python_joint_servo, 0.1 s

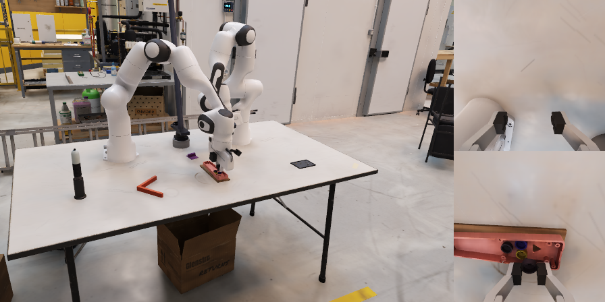R joints 61 32 -18 121 24 36 -66, 466 17 55, -12 0 -99, 99 1 -12, 18. L joints 9 4 65 163 148 -24 104, 179 207 109, 12 13 -98, -1 -99 -13, 56. Camera 1811 -701 746, -81 45 -37, 47 88 5
right.servo_j([1.065, 0.552, -0.317, 2.107, 0.422, 0.634, -1.150])
right.gripper.move(0.018)
left.servo_j([0.163, 0.075, 1.133, 2.841, 2.575, -0.422, 1.818])
left.gripper.move(0.056)

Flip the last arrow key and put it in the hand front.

right.servo_j([1.063, 0.558, -0.315, 2.101, 0.423, 0.636, -1.150])
right.gripper.move(0.000)
left.servo_j([0.163, 0.075, 1.132, 2.841, 2.575, -0.422, 1.816])
